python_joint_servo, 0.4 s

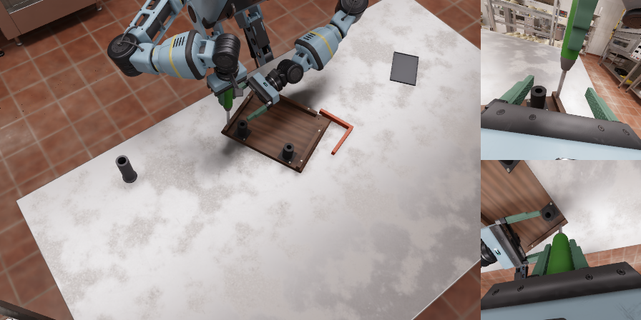R joints 88 67 -48 119 -93 108 -133, 423 -351 943, -3 1 -100, 2 -100 -1, 33. L joints 98 -6 -104 75 -135 -7 27, 427 -303 868, 2 -98 -18, -100 -2 0, 100. Torso joints 389. Base. Camera 1084 -767 1961, -39 28 -88, 57 82 1
right.servo_j([1.534, 1.166, -0.837, 2.085, -1.617, 1.890, -2.321])
right.gripper.move(0.033)
left.servo_j([1.712, -0.100, -1.823, 1.308, -2.357, -0.127, 0.475])
left.gripper.move(0.100)
torso.move(0.389)
base.move(0.000, 0.000, 0.000)

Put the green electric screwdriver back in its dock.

right.servo_j([1.555, 1.171, -0.855, 2.083, -1.606, 1.885, -2.318])
right.gripper.move(0.000)
left.servo_j([1.716, -0.100, -1.823, 1.309, -2.357, -0.125, 0.476])
torso.move(0.388)
